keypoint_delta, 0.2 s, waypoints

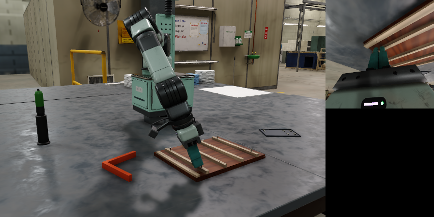R 102 328 731, 35 93 6, -17 0 99, 6. Camera 371, 0 22 97, 100 0 0

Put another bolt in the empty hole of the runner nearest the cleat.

R500503500499500506501500494
